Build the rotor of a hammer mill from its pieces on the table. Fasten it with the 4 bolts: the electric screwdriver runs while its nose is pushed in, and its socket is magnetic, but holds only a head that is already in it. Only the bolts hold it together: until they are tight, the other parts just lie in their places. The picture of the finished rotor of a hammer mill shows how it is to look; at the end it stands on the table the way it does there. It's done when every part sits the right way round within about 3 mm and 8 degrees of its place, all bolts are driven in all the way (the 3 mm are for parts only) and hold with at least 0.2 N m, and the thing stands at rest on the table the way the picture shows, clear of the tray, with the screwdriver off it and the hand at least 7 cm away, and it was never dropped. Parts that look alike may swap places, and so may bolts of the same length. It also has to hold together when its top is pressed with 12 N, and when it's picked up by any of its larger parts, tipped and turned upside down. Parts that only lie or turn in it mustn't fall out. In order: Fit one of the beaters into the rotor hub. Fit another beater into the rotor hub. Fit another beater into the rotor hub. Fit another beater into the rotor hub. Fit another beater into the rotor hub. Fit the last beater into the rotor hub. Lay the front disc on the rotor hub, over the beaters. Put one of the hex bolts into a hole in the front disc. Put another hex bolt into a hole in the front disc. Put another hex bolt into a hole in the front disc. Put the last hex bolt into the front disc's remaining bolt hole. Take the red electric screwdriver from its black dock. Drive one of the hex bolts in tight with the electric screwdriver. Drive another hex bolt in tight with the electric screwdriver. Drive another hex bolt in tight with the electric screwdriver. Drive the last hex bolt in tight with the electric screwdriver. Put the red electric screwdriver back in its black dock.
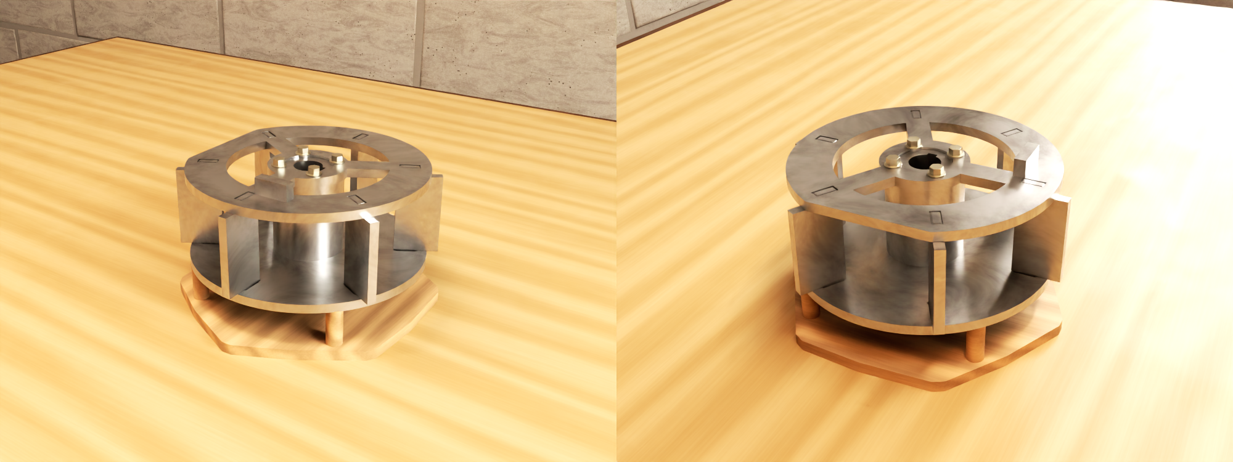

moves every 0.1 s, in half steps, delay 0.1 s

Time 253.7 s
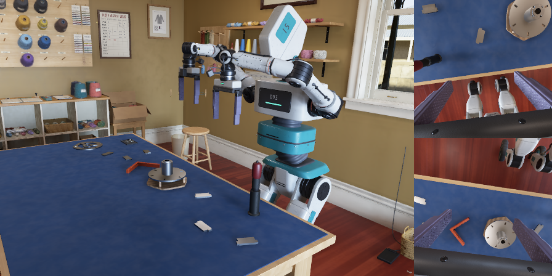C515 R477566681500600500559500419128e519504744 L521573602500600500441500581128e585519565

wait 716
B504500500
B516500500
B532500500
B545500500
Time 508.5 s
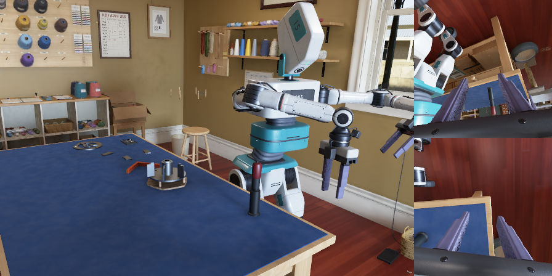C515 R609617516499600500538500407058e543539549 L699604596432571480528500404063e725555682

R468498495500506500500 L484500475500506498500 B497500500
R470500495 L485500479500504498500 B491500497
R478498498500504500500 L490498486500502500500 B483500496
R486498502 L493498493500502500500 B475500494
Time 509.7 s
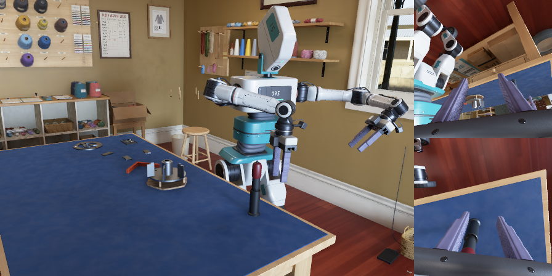C515 R566617555499600500524500403058e504538595 L667604622430571490514500401063e703555703

R494498499500502500500 B432501482
L498498500 B431501482
B430501482
R500502500 B430501482
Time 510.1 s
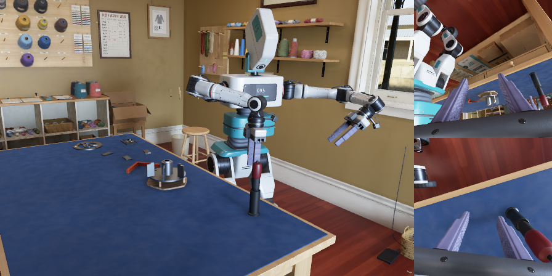C515 R545617584499600500518500402058e485538628 L649604644430571495507500400063e691555723

R500500502 B432501482
B434501482
B436501483
R502500498 L502500500 B440501484
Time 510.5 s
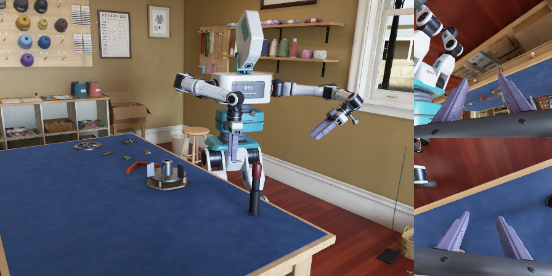C515 R526617613499600500512500401058e469538660 L634604667429571499502500400063e680555743

R506500499 L504500503 B444501486
R508502499500498500500 L506502503 B449501487
R506502499 L506502503500498500500 B454501488
R504500499 B460500489
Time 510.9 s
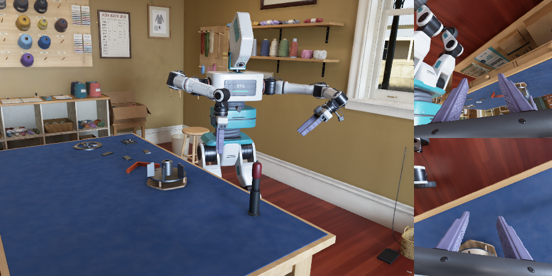C515 R515616636499600500509500400058e459538685 L624604687429571501498500400063e673555761

R507500497 L504500503 B467500491
R509502497502498500500 L506500503 B474500493
R511502498 L508502503502498500500 B481500495
R511500498500498500500 L508502503 B488500497
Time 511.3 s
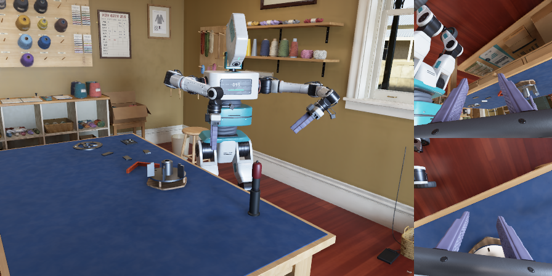C515 R510616648499600501507501400058e455539698 L620604698430571502497500400063e669555771

R509500497 L506502503500498500500
L504500501 B501500495
R496502499 L499500496 B504500488
R481502503500502500500 L486500489500504500500 B506500480
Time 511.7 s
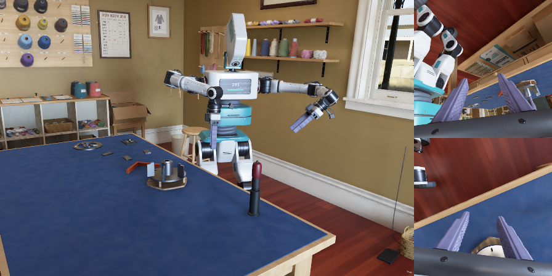C515 R508616649499600500506500400058e454539700 L619604697429571503496500400063e669555770

R469500505500506500500 L478500484500506500500 B509500472
R464500506500508500500 L475500481500508500500 B511499464
R464502508500508500500 L475500481500508500500e483494469 B513499457
R465502512500506500500 L472500483500506500500 B516499450
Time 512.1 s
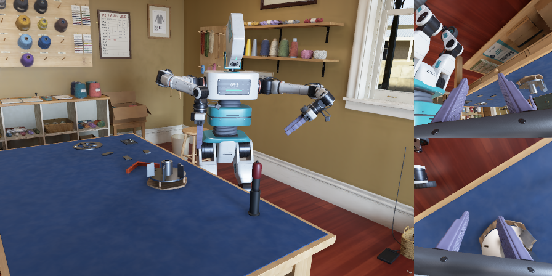C515 R486617650499600500490500400058e439538708 L603604680431571514480500402063e662555745

R469500513502506500500 L474500485500506500500 B518499444
R474500512502506500500 L478504486500506498500 B520499438
R476500512500506500500 L478500488500504498500 B522499433
R477500514500504500500 L479498494500504500500 B523499428
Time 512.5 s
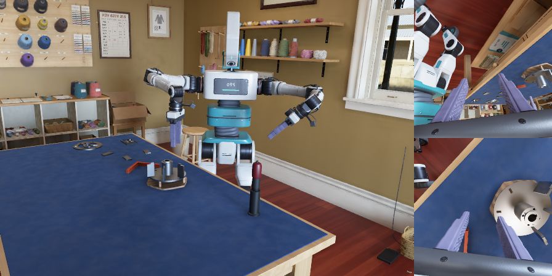C515 R454616657499600500467500405058e420538723 L575604659436571530458501409063e646555708

R482500513500504500500 L481500495500504500500 B524498425
R486500512500504500500 L484500497498504500500 B525498422
R488500510 L486500498 B525498421
R490500509502502500500 L490500498500502500500 B525498420
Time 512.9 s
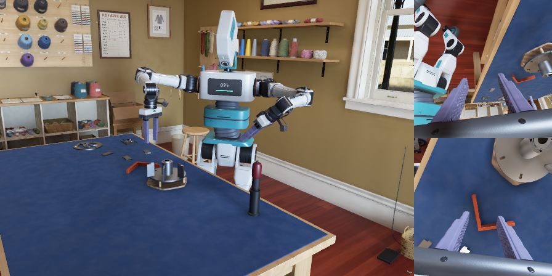C515 R422617673499600500444500417058e405538745 L538604642446571546435500424063e620555672

R495500505 L494500501 B526498419
R497500504 B526498419
R500500500 B525498421
R503500496 L504500499 B524498424
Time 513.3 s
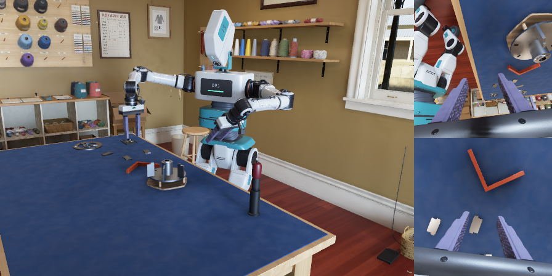C515 R395617695500600501425501434058e397538768 L500604635460571558418501443063e586555643

R505500493 L509500497500498502500 B523499427
R506500489500498500500 L511500496500496502500 B522499431
R507498485500496500500 L513498496500496500500 B521499436
R505500483500496500500 L515498496500496500500 B519499441
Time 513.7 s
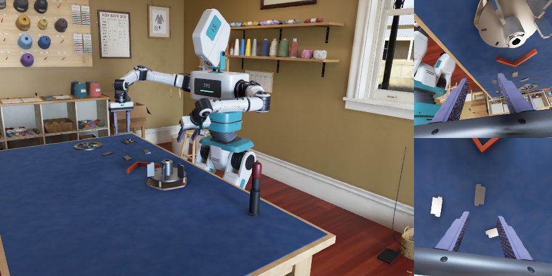C515 R378616715500600501413501451058e396538787 L470604636472571565408500460063e555556626

R506502479500496500500 L517500493500496500500 B517499447
R506500475500494500500 L520500491500494500500 B515499454
R505498472500494500500 L522500488500494500500 B513500461
R507500471500494500500 L525500486500494500500 B510500469
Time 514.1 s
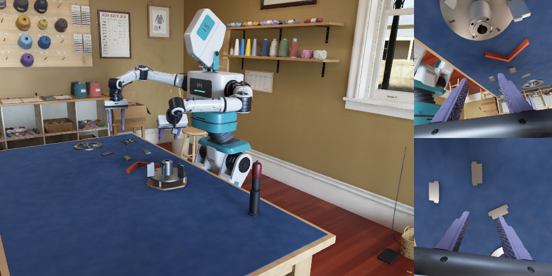C515 R369617727500600501408501460058e396539795 L451604638479571568405500470063e536556618

R506500466500494500500e505496468 L527500484500494500500 B507500476
R506498465500494502500 L527500486500494500500e535494496 B505500484
R506496465500494502500 L527498484500494500500 B502500493
R506498465500492500500 L527496482500492502500
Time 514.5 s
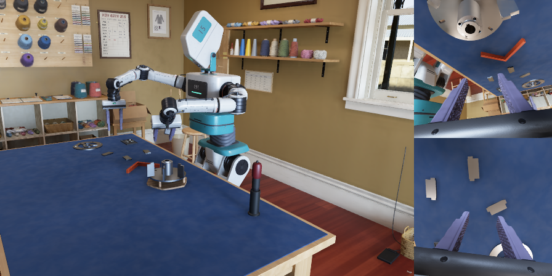C515 R367616725500600501408500461058e397537793 L449604637479571567404500471063e535555615

R505502470 L525502486500494500500
R503500480500496500500 L514500492500496500500
L504500499
R500500498 L502500500
